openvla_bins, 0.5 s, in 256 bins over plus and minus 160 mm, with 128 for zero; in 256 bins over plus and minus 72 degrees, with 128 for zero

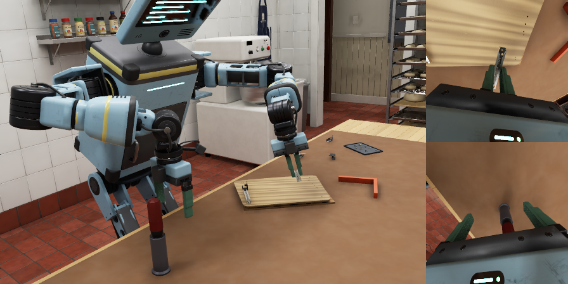R -99 160 1024, 6 95 29, 65 18 -73, 110. L 272 99 1316, 28 94 21, 96 -26 -15, 13. Base. Camera 1352, -6 -96 -29

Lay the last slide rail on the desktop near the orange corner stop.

128 128 128 128 128 128 254 177 151 158 133 111 145 0 128 128 128
